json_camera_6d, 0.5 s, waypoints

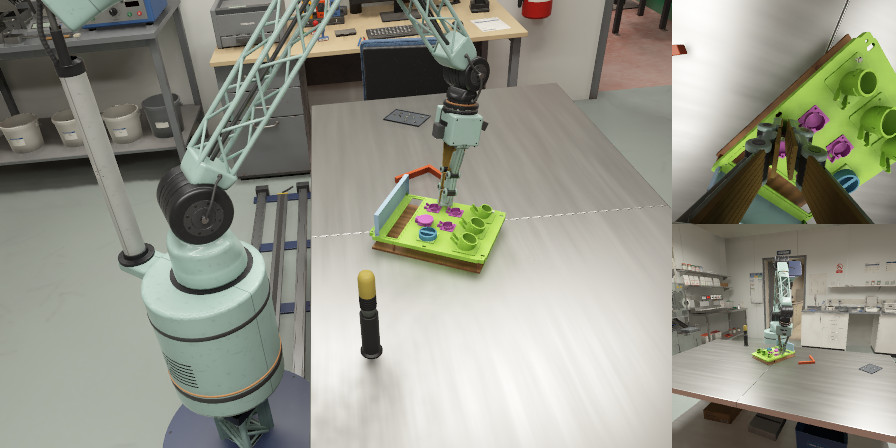R 299 -73 1606, -7 90 42, 21 43 -88, 6. Base. Camera 1708, -9 -82 -57
{"arm": {"position": [0.299, -0.073, 1.606], "rotation": [0.975, -0.026, 0.220, 0.210, 0.428, -0.879], "gripper": 0.006}, "base": [0.000, 0.000, 0.000]}

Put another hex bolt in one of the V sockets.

{"arm": {"position": [0.299, -0.073, 1.606], "rotation": [0.975, -0.025, 0.220, 0.209, 0.427, -0.879], "gripper": 0.021}, "base": [0.000, 0.000, 0.000]}
